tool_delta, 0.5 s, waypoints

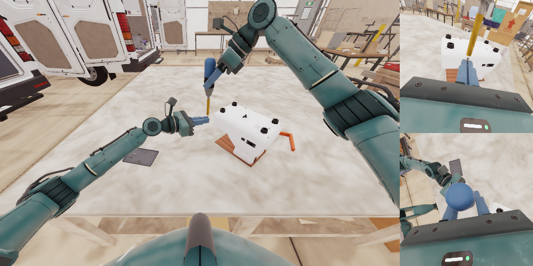R 29 159 455, -60 79 12, 20 0 98, 36. L 23 307 449, 90 13 42, 42 0 -91, 2. Base. Head 0 40. Camera 522, 0 64 77, 100 0 0

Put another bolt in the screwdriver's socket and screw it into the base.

R500499499500500500490 L503499498500500500498 B500500500
